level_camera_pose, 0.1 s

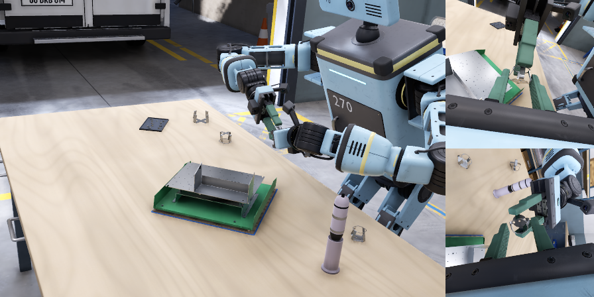R 184 506 1371, 35 42 -84, 4 -90 -43, 38. L 194 517 1348, -27 32 91, 94 -12 32, 35. Base. Camera 1546, 2 39 92, 100 -6 0
R546626593535542416504410457038 L548629587473532591594488532035 B500500500

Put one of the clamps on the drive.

R546626593535542416504410457023 L548629587473532591594488532027
